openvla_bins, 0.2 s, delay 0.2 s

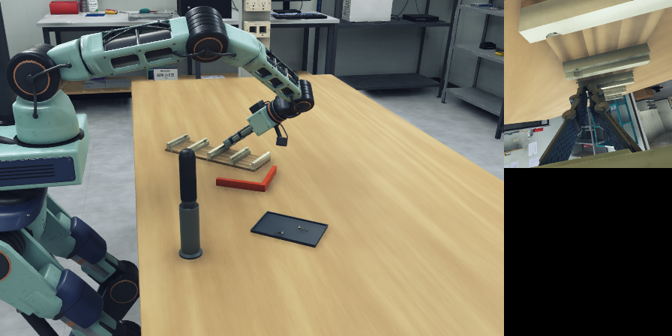R -62 -80 1515, -68 39 62, -49 39 -78, 6. Base. Camera 1330, 2 -92 -40

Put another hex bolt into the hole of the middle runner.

128 129 128 128 128 128 10 128 128 128
